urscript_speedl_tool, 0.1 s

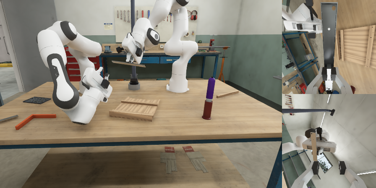R -195 181 849, 33 -71 63, -34 -71 -62, 40. L -68 135 936, -31 78 -54, 31 62 72, 7. Camera 1186, 0 33 94, 100 0 0

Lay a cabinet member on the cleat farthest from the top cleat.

speedl(in_tool([0.000, -0.001, 0.001, 0.00, 0.00, 0.00]), a=5) # right
rq_move(127) # right
speedl(in_tool([-0.084, 0.184, 0.021, -0.57, 0.01, -0.20]), a=5) # left
rq_move(255) # left
